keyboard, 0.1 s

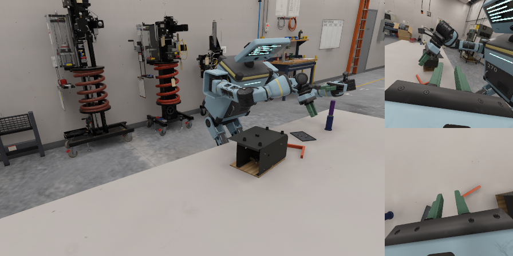R 662 410 1263, 33 87 -37, -74 0 -67, 28. L 808 308 1458, -94 -1 -34, -34 0 94, 28. Base. Camera 624, -1 35 94, 100 4 0

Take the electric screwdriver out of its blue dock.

B 0 17 0.0
